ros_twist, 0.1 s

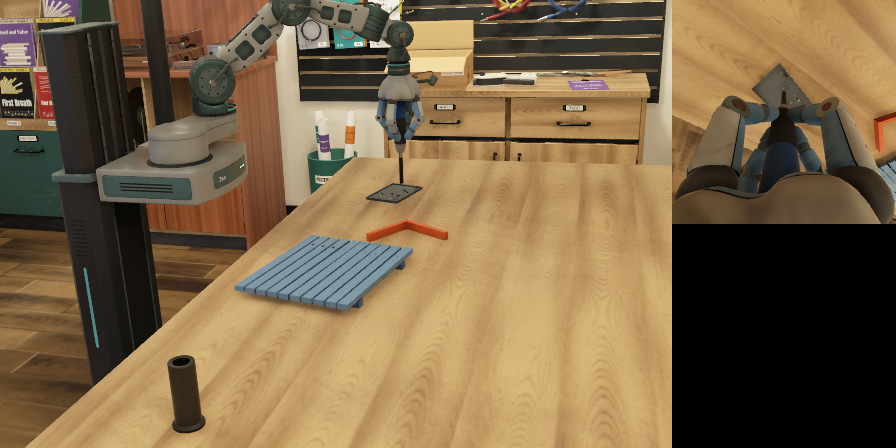R 509 391 925, 0 0 -100, -19 -98 0, 25, tips 0 -22 155, 20 0 155, 0 21 155, -22 0 155. Base. Camera 994 -1666 1400, -30 90 -32, 95 30 -5

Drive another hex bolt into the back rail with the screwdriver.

twist: {linear: {x: 0.012, y: 0.012, z: -0.030}, angular: {x: 0.00, y: 0.00, z: 0.00}}
gripper: {position: 0.010}
thumb: {thumb_x: 0.000, thumb_y: 0.000, thumb_z: 0.000}
index: {index_x: 0.000, index_y: 0.000, index_z: 0.000}
middle: {middle_x: 0.000, middle_y: 0.000, middle_z: 0.000}
ring: {ring_x: 0.000, ring_y: 0.000, ring_z: 0.000}
cmd_vel: {linear: {x: 0.000, y: 0.000}, angular: {z: 0.00}}
